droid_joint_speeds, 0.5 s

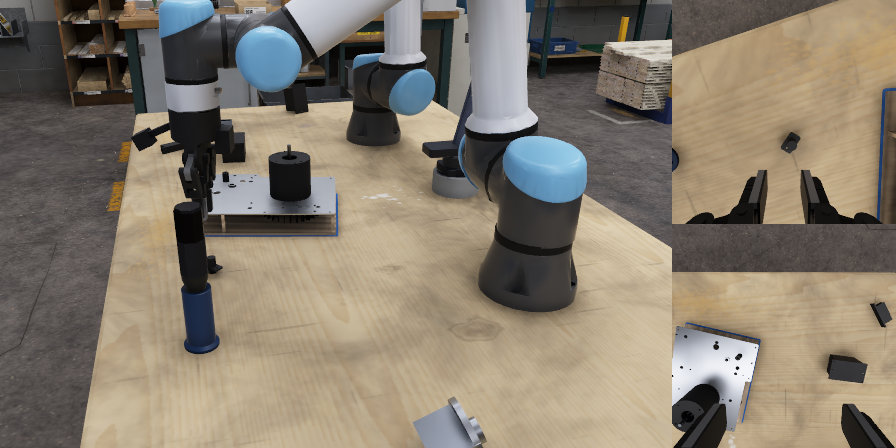R joints 13 4 88 92 90 13, 533 -171 334, -1 -1 -100, 0 -100 1, 85. L joints 3 9 113 122 90 -14, 548 259 133, 1 1 -100, -29 -96 -1, 27. Camera 562 1199 510, -22 -88 -41, -97 24 0

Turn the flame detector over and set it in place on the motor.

[0.00, 0.00, 0.00, 0.00, 0.00, 0.00, 0.00, 0.05, 0.09, 0.12, 0.22, 0.00, -0.03, 0.68]
